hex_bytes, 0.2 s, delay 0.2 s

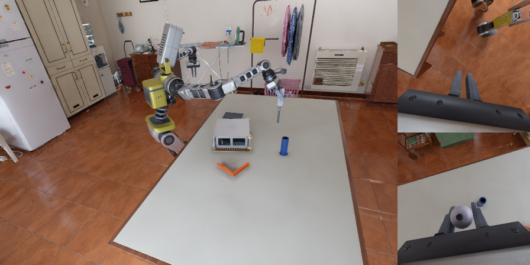R 427 547 1211, 51 83 -24, -43 0 -90, 35. L -95 600 1940, -1 100 0, -100 -1 2, 11. Base. Camera 873, -5 52 85, 100 9 0

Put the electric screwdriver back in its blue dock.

8D196E8BA7C2812854DD7800800800800800800E64800800800
